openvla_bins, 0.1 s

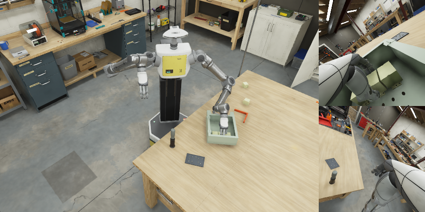R -101 -106 1642, 1 73 68, 9 67 -73, 104, tips 9 -10 133, 25 112 135, 7 113 135, -11 113 131. L 534 246 1950, 0 89 46, 9 -46 88, 57, tips 13 -14 134, 26 -88 136, 7 -88 135, -11 -44 71. Base. Camera 1554, -1 -74 -68

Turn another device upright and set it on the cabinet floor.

128 128 128 128 128 128 255 128 128 128 128 128 128 128 128 128 128 128 128 128 122 123 128 128 128 143 128 128 128 128 128 128 128 128 128 128 128 128 128 128 128
